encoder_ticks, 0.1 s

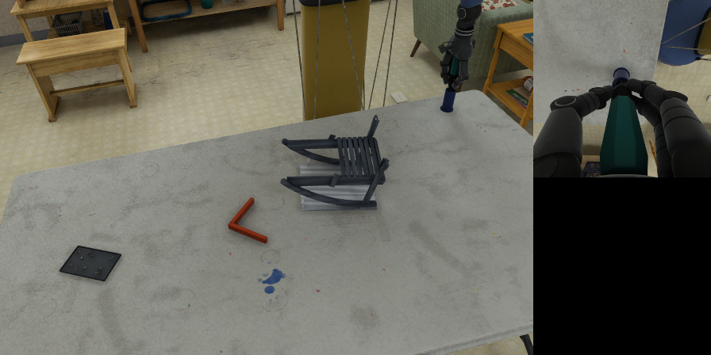R joints 92 -7 -118 102 -63 -3 19, 531 226 125, -1 -1 -100, -100 2 1, 19, tips 0 -24 176, 15 16 177, -15 18 178. Torso joints 842. Base. Camera 1867 -725 1038, -74 12 -66, 22 97 -7
3093,1970,705,3210,1337,2010,2262,19,0,-24,176,15,16,177,-15,18,178,842,0,0,2048

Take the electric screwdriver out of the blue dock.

3119,1976,724,3227,1325,2032,2273,4,0,-2,167,15,0,170,-15,1,171,842,0,0,2048
